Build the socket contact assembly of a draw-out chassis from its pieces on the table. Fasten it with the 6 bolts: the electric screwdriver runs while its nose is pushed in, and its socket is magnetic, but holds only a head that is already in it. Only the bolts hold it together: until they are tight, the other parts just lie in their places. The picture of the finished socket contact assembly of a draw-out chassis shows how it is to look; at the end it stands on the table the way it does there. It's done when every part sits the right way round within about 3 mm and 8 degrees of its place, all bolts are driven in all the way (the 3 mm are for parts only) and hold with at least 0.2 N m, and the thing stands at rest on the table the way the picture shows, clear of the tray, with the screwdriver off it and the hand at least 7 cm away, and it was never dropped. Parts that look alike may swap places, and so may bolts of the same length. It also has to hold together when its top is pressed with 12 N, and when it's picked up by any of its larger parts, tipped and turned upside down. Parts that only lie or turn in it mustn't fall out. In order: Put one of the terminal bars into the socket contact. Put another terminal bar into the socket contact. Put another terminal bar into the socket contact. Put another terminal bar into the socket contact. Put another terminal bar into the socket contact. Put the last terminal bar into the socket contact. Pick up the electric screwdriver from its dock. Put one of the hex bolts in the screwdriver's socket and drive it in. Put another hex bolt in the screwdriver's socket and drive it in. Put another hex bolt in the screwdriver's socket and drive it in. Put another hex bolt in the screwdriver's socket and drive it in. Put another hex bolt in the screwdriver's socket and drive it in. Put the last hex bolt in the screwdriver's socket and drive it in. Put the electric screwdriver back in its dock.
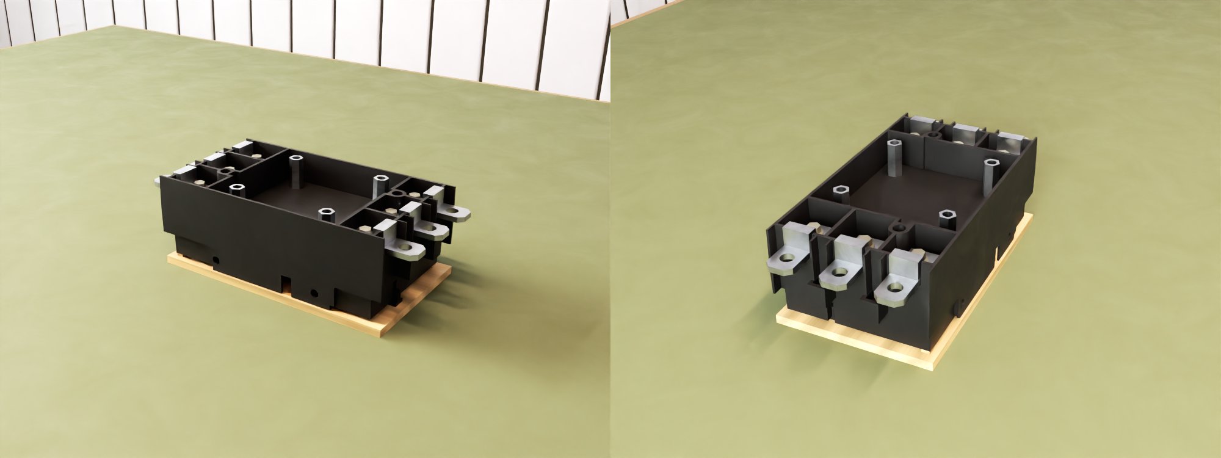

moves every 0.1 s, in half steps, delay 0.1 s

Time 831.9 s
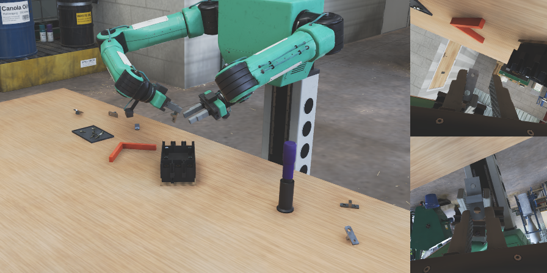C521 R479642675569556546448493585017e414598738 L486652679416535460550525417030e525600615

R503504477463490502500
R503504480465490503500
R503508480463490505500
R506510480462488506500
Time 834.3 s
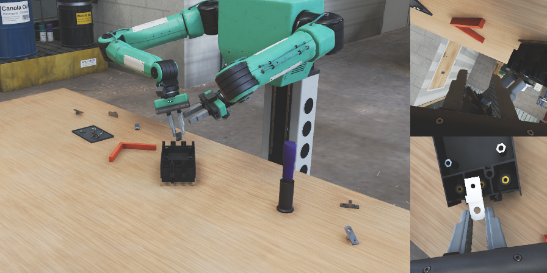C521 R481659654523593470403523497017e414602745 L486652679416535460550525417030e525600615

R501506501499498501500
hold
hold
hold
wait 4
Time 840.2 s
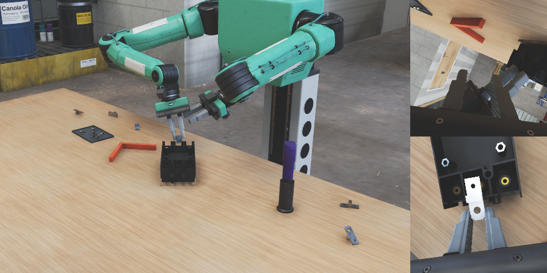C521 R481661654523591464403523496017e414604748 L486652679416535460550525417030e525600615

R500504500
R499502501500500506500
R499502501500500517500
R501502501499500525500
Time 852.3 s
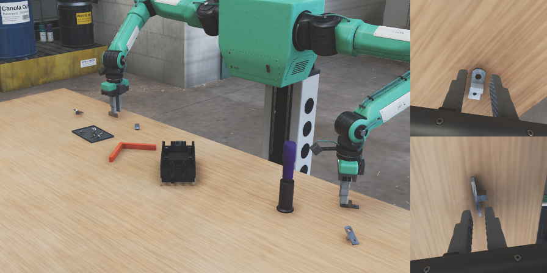C521 R411673755500600500559500580017e439573832 L599674574500600500520500598030e675577608

hold
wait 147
L501504501
L501508501
L500512500
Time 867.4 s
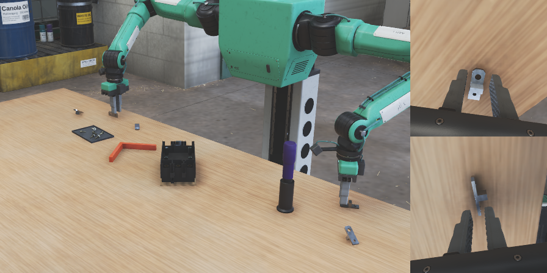C521 R411673755500600500559500580017e439573832 L599675574500600500520500598030e675577608

L500514500
L501514501
L503512503
L501508501
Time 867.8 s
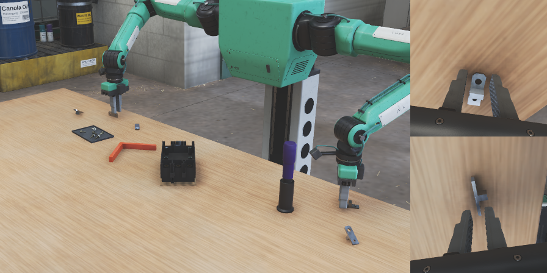C521 R411673755500600500559500580017e439573832 L599678574500600500520500598030e674577607

L501504501
hold
L501500501500500500470
hold
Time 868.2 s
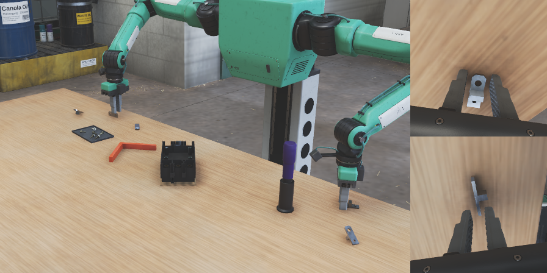C521 R411673755500600500559500580017e439573832 L600679574500600500520500598030e674578606

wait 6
L500498500
L499488501
L497472506
L487452521500492500500
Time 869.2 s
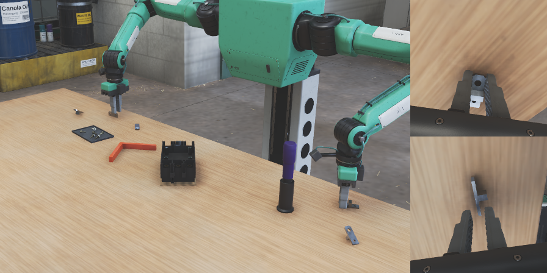C521 R411673755500600500559500580017e439573832 L599678574500600500520500598017e674578606

L469440537500482503500
L452444548500472503500
L442456550501466504500
R500500500 L437462549501462504500
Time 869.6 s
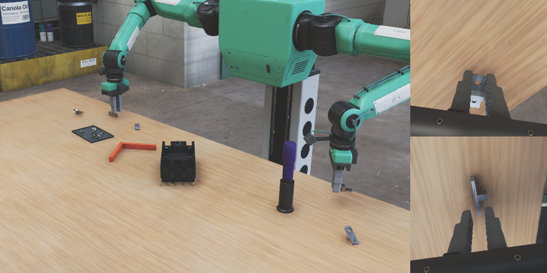C521 R411673755500600500559500580017e439573832 L593667581499600500509500600017e675576608

L435466548501462504500
L431468547503462506500e464504465
Re500502500 L427470542503462506500
L421472536503462506500e446506452
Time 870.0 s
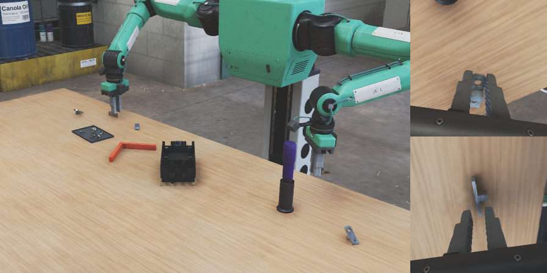C521 R411673755500600500559500580017e439572831 L579660591496600500481499598017e670578603

Re501506501 L419476533503464506500
L416476528503462506500e428502447
Re503510503 L416486525504462504500
L415482518503462506500e420500451
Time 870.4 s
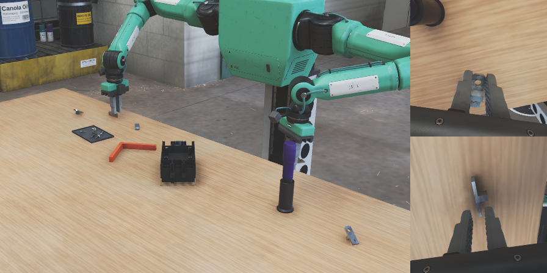C521 R411673755500600500559500581017e439572831 L562656598492600500455496589017e658581593

Re501508501 L418486518503462506500
L419482514503462506500e422502464
Re500506500 L420490515506464506500
L416488511506464506500e419504470
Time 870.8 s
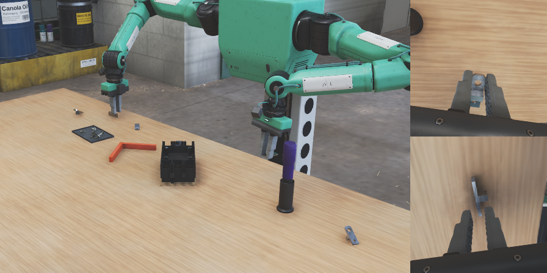C521 R411673755500600500559500581017e439572831 L545652601489599500433493574017e641582584

Re503510503 L414492508506462506500
L411490502504462507500e414502477
L416500502506464506500
L411498499506462506500
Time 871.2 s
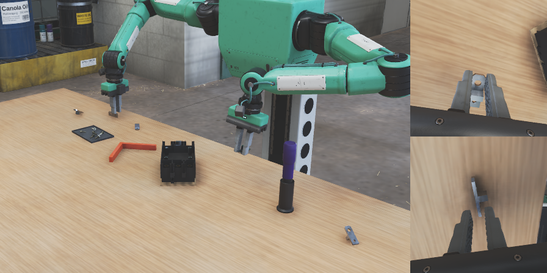C521 R411673755500600500559500581017e439573832 L526651603485599500416487553017e623585578

L410504498506462506500
L407508495506462506500
L412508492507464507500
L415510490507464507500
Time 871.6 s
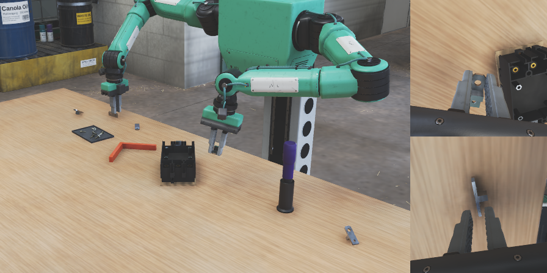C521 R411673755500600500559500580017e439573832 L507652602482598500405483527017e605587576

L417512488506464506500e428514505
L422518488506470506500
L434522489504478504500
L456526492503486503500
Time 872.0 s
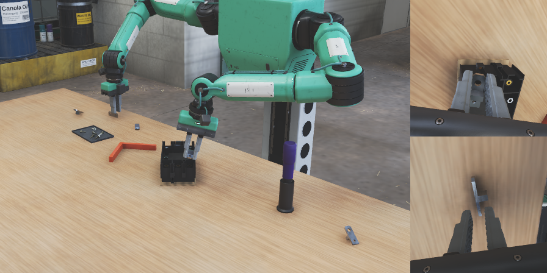C521 R411673755500600500559500580017e439572832 L489655600479598499402479502017e590591577

L479522495
L496516498
L501504499
hold
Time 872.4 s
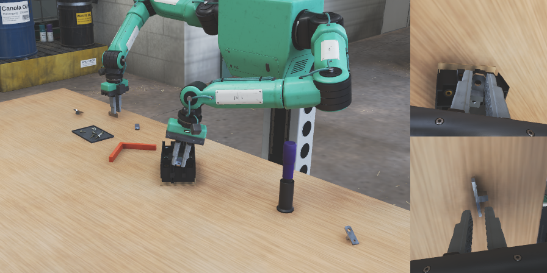C521 R411673755500600500559500580017e439572832 L482660599477597499403477496017e585594578

hold
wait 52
L501500501
L501502504
L500504506
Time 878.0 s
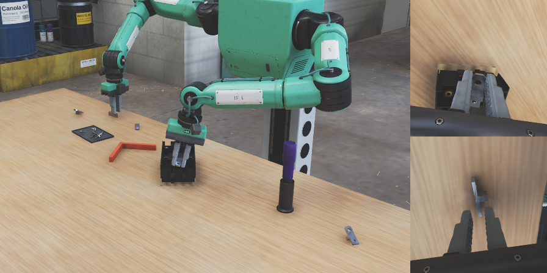C521 R411673755500600500559500580017e439572832 L482660598477597499403477496017e585594578

L500504503
L503502500
L507500499
L508500500500500494500
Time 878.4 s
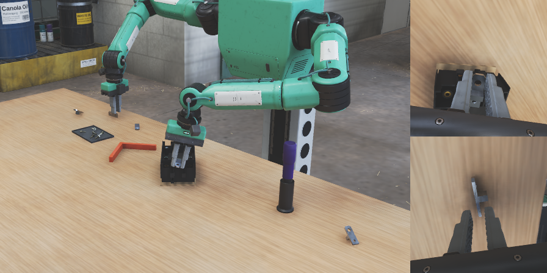C521 R411673755500600500559500580017e439572832 L482661599478597499403478496017e584595578

L506500503502500482500
L503502503501500472500
L501502501501500469500e436482511
L503500500501500477500
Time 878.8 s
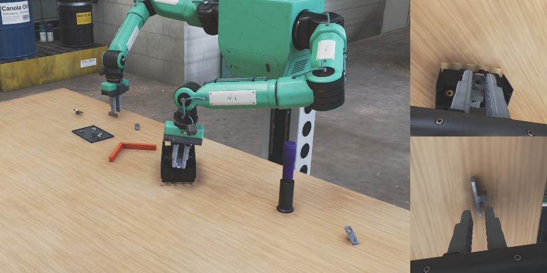C521 R411673755500600500559500580017e439572832 L482661599489599500401489496017e579594579

L503498500500500489500
L503500500
L503504500500500500500
L503508500
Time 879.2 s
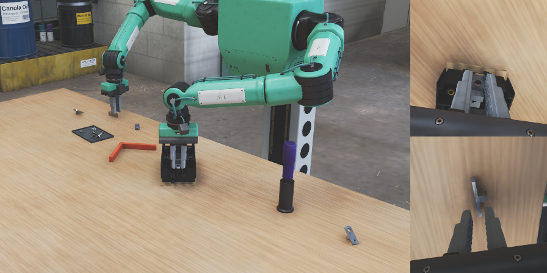C521 R411673755500600500559500581017e439572832 L482662599499600500400499495017e573592580

L501508501
L501508501
L501506501
L503504500
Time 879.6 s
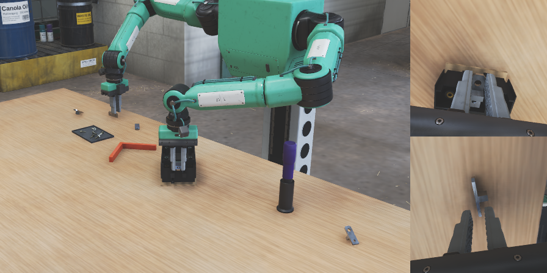C521 R411673755500600500559500580017e439572832 L482664599500600500400500496017e573593581

hold
hold
hold
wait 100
R503502500
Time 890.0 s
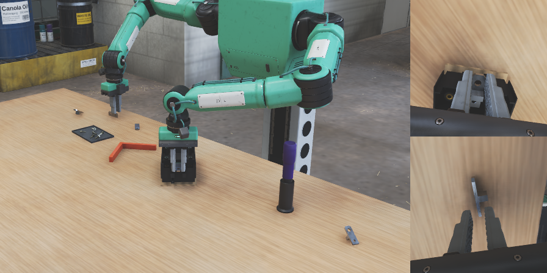C521 R411673755500600500559500580017e439572832 L482664599499600500400499496017e573593581

R503508503 L500498500
R503512503
R500514503
R499514501
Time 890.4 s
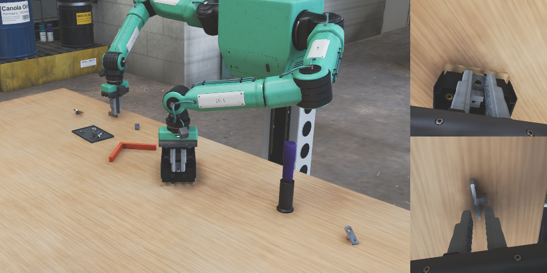C521 R411675756500600500559500581017e439573831 L482664599500600500400500496017e573593581

R501512501
R501506501
R501502501
hold
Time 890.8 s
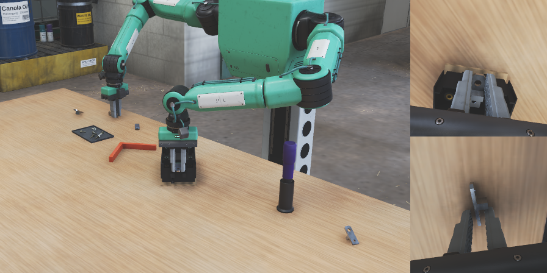C521 R410678756500600500559500580017e438573830 L482664599500600500400500496017e573593581

hold
R501498499500500500483
hold
hold
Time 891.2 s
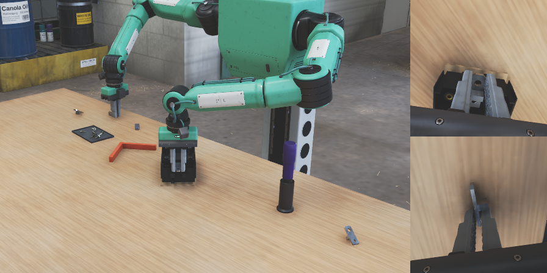C521 R410678756500600500559500580004e438574830 L482664599500600500400500496017e572593581

hold
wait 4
R503496500
R504484499
R504468493
